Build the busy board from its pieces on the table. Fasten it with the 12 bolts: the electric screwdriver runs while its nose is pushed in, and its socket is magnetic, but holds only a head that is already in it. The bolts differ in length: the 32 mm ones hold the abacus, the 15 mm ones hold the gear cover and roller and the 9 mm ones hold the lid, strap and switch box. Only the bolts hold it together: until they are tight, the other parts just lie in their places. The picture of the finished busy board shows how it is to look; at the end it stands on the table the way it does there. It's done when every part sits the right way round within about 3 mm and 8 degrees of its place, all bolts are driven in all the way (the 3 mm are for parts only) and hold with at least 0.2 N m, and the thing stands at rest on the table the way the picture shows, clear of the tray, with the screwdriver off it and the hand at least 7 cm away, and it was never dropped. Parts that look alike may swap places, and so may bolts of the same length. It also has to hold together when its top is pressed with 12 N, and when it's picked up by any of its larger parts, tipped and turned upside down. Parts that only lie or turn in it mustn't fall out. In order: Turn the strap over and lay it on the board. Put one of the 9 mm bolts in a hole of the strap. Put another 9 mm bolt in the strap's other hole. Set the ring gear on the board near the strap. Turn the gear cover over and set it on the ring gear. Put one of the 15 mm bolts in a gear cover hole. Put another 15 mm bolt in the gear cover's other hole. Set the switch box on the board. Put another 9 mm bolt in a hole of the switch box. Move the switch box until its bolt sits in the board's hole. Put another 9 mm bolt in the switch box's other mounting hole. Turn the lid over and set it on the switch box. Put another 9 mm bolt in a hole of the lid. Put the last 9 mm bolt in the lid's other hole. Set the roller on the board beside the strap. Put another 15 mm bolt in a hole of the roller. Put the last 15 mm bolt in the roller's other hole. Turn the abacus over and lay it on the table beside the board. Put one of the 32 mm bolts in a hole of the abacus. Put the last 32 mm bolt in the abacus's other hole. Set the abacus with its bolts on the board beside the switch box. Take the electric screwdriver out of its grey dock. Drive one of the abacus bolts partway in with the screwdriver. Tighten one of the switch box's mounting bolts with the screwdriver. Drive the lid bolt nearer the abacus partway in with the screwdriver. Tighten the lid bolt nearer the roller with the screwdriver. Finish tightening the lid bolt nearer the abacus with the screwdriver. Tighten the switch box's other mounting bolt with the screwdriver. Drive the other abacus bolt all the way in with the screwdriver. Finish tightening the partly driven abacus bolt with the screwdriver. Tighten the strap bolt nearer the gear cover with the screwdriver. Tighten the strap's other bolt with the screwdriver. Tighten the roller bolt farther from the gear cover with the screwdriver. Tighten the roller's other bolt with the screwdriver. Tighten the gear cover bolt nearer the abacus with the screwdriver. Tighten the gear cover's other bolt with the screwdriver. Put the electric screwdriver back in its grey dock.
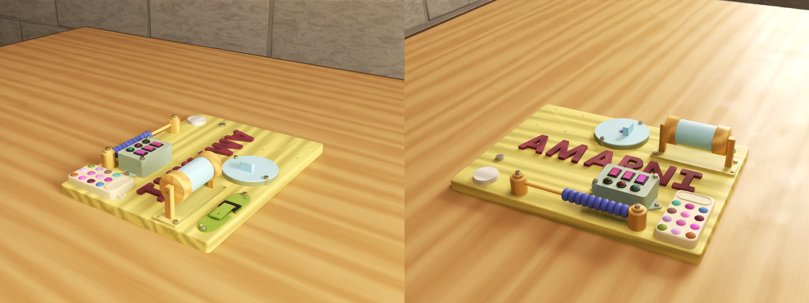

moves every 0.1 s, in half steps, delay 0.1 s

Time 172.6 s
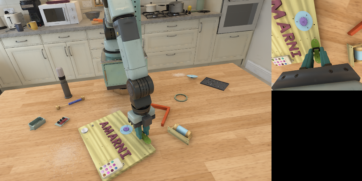C533 R498629371500600500584500554025e482500408

hold
hold
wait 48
R502512499499500503500
R503528501498500505500
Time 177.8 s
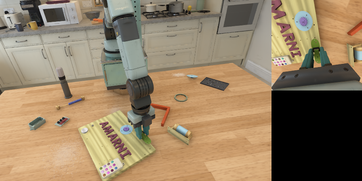C533 R498630371499600500584501553025e482500408

R504534503
R501532502497500504500
R499522498
R500518500
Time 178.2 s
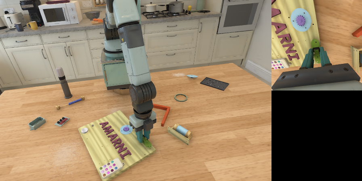C533 R498636371496600499585504553025e487505406

R499510498
R501506497
hold
hold
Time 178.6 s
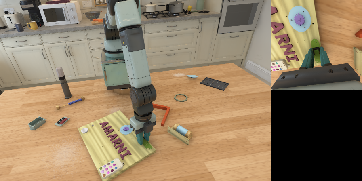C533 R498638370496600499585504553025e487506406

hold
R501502502
R499504503
R496504502
hold
R496502500
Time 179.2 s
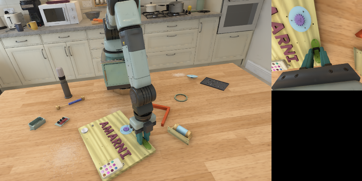C533 R498638371497600498584504554025e487506406

R497502499
R498504496
R499504498500500500500
R500504500
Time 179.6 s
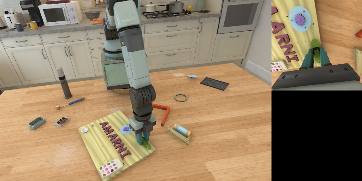C533 R498638370497600499584503554025e486506405

hold
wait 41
R498504501501500502515
R498504501501500502507
hold
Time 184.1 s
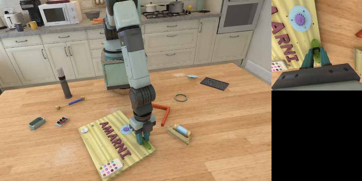C533 R498638370497600499584503554025e486506406

R500504500500500500500
hold
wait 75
R501504502
R502494504
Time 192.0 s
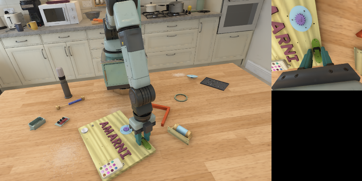C533 R497638370497600498584503554031e486506405

R505480504
R523470513502492499500
R546466528502482499503
R567468546502474499500
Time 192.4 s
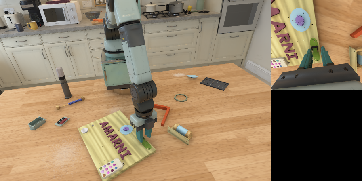C533 R502633374497600499581503559032e488502408

R576472555502470499497
R581480564504466498500
R585490568504464498493
R580496571503466501500
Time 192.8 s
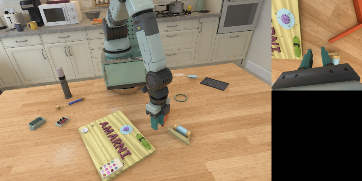C533 R518628386498600500565501576028e497497415

R577500575504464500500
R570502574504464498500
R569504572504464498496
R568504575504462498500
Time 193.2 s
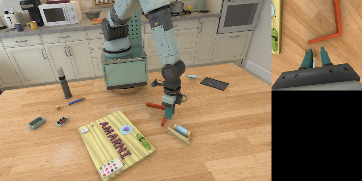C533 R533629401499600502544499590024e508496421

R568502578504460498500
R565504577504462498500
R567508580503462501500
R565508581503462501500
